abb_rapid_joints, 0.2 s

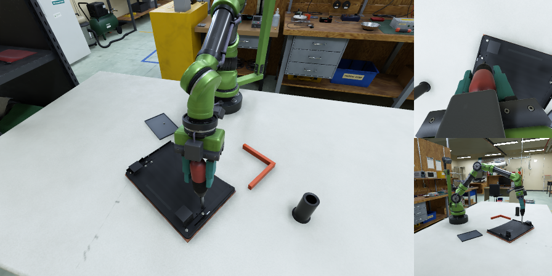R joints 27 34 -17 79 -6 63 -17, 426 -337 160, 19 -17 -97, -71 -71 -2, 41. Camera 678 -441 542, -65 33 -69, 47 88 -2
MoveAbsJ [26.6,33.6,-17.1,79.3,-6.0,63.2,-17.3], vmax, fine, tool0;
g_MoveTo 40.7;

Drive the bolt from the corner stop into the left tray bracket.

MoveAbsJ [26.6,34.0,-17.1,79.5,-6.1,63.0,-17.2], vmax, fine, tool0;
g_MoveTo 30.7;
